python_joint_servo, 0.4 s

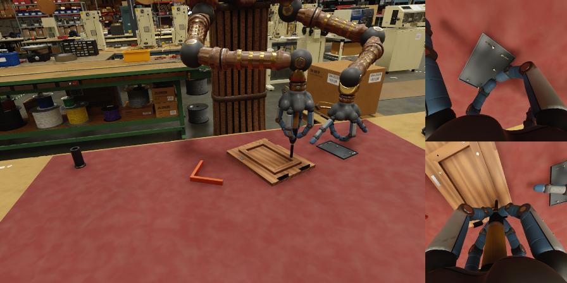R joints 20 72 -89 84 73 -89 19, 716 3 139, 0 1 -100, 71 70 0, 25, tips 0 -23 178, 22 -3 177, 3 22 178, -21 4 178. L joints 54 72 -107 101 69 -77 61, 640 270 42, 0 0 -100, -99 -15 0, 5, tips 0 13 163, 146 0 157, 0 -12 163, -146 0 157. Torso joints 363. Base. Camera 1595 -454 589, -89 13 -44, 17 98 -5
right.servo_j([0.357, 1.262, -1.559, 1.466, 1.266, -1.547, 0.333])
right.gripper.move(0.025)
right.move_thumb(0.000, -0.023, 0.178)
right.move_index(0.022, -0.003, 0.177)
right.move_middle(0.003, 0.022, 0.178)
right.move_ring(-0.021, 0.004, 0.178)
left.servo_j([0.943, 1.263, -1.873, 1.760, 1.202, -1.345, 1.059])
left.gripper.move(0.005)
left.move_thumb(0.000, 0.013, 0.163)
left.move_index(0.146, 0.000, 0.157)
left.move_middle(0.000, -0.012, 0.163)
left.move_ring(-0.146, 0.000, 0.157)
torso.move(0.363)
base.move(0.000, 0.000, 0.000)

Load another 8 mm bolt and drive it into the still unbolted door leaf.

right.servo_j([0.366, 1.254, -1.563, 1.470, 1.259, -1.536, 0.331])
right.gripper.move(0.010)
right.move_thumb(0.000, 0.004, 0.162)
right.move_index(-0.014, 0.000, 0.153)
right.move_middle(0.000, -0.014, 0.152)
right.move_ring(0.017, 0.000, 0.152)
left.servo_j([0.942, 1.264, -1.873, 1.759, 1.203, -1.346, 1.058])
left.gripper.move(0.006)
left.move_thumb(0.000, 0.012, 0.163)
left.move_index(0.145, 0.000, 0.158)
left.move_ring(-0.146, 0.000, 0.158)
